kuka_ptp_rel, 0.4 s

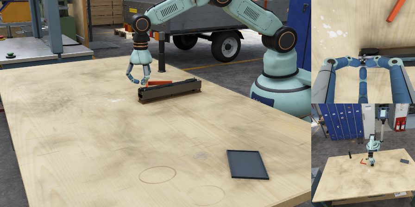R joints 12 41 62 3 65 -163, 600 -133 80, 1 0 -100, -87 50 -1, 14, tips 0 -15 132, 13 7 132, -13 7 133. Torso joints 155. Base. Camera 1170 1116 489, -43 -84 -34, -89 46 -1

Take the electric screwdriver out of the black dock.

PTP_REL {A1 -0.01, A2 -0.01, A3 -0.21, A4 -0.02, A5 0.21, A6 0.03}
GRIP(20.7)
SET_thumb({thumb_x 0.0, thumb_y -7.0, thumb_z 6.0})
SET_index({index_x 6.7, index_y 3.9, index_z 6.1})
SET_middle({middle_x -5.9, middle_y 3.9, middle_z 6.5})
